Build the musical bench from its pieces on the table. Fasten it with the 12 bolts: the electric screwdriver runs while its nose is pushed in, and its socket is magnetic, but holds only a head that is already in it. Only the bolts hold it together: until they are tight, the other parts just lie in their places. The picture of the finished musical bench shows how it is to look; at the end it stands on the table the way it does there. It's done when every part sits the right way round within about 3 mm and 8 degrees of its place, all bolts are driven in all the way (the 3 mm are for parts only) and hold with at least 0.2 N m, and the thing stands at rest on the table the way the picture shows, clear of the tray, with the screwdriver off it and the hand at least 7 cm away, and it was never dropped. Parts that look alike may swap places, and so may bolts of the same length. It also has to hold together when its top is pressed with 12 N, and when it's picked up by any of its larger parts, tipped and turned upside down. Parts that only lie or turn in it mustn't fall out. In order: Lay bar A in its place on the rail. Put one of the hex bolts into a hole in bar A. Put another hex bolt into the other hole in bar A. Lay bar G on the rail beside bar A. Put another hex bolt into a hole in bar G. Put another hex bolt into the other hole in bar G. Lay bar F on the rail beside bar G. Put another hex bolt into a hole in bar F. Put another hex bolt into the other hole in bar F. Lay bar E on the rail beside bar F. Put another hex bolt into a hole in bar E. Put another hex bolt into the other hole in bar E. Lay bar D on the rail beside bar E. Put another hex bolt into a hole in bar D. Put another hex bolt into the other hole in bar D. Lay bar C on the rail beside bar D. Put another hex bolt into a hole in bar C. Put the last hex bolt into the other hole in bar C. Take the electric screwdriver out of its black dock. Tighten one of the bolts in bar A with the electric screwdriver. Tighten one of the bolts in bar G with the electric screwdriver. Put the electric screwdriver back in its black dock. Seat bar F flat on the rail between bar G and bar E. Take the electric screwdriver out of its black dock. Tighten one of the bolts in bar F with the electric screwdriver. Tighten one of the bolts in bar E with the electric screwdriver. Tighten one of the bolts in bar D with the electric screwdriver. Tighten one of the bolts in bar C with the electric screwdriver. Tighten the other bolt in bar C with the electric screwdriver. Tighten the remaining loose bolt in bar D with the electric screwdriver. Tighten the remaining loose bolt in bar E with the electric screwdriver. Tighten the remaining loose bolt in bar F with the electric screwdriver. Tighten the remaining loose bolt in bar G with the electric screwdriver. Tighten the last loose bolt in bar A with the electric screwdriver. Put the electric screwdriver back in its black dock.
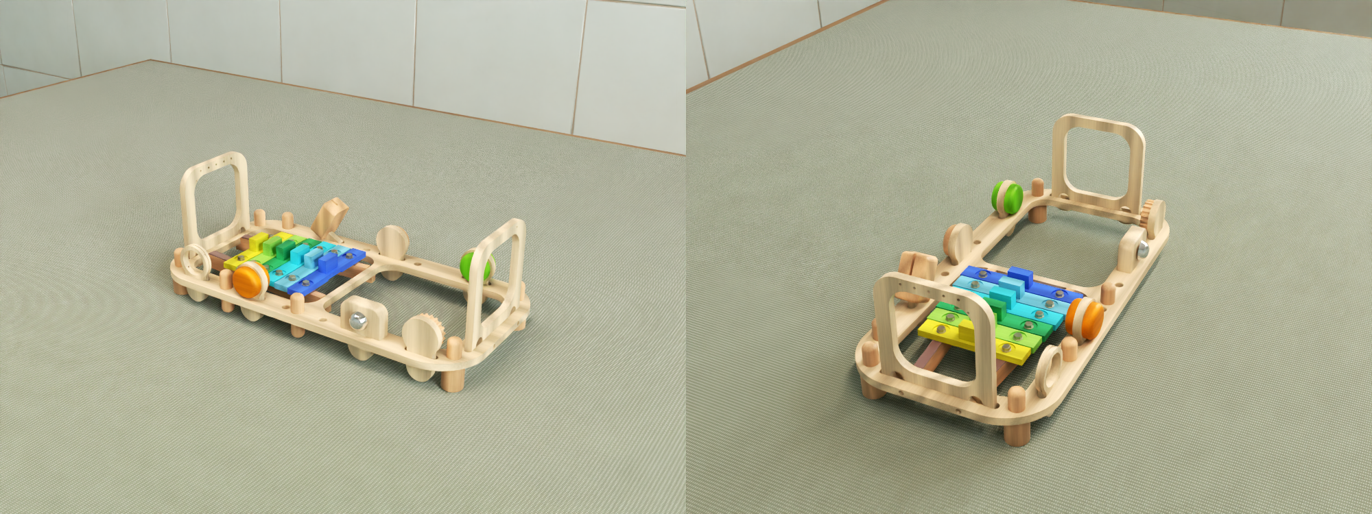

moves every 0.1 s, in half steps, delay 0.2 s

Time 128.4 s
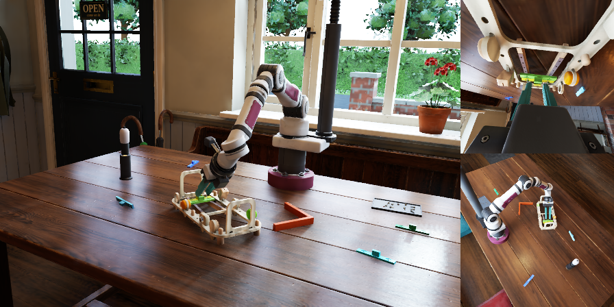C514 R476600535464571560415501448023

R595484476493518493500
R608504478493520493500
R610512481494520491500
R609514484496522491500
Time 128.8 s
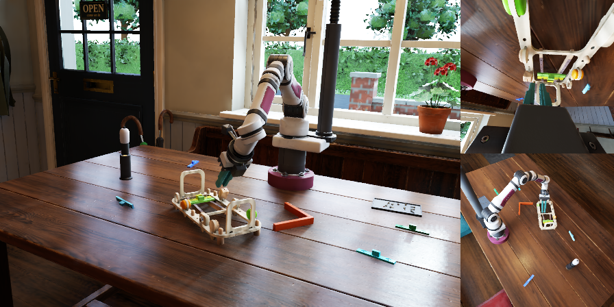C514 R492593531472575559410502456009

R607512486496522491500
R608516488496522491500
R608522490499522492500
R609526494500522492500
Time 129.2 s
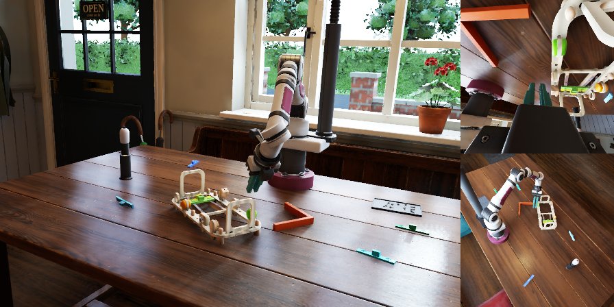C514 R518596527486579560405506471009

R609526496502522491500
R612526499502522491500
R610522502503522493500
R611518506505522493500
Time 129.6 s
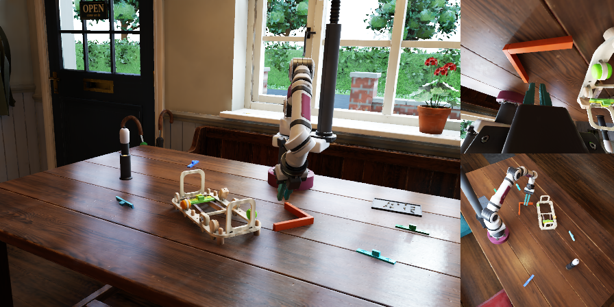C514 R538601526497578562402510483009

R614516509507522493500
R614512511509522492500
R613508515509524494500
R610508520511524494500
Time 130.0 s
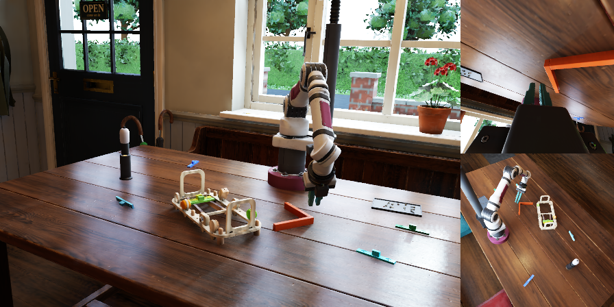C514 R564604528511575565401514500009

R608508522511524496500
R606508525513522495500
R609506526516522497500
R609502530516524497500
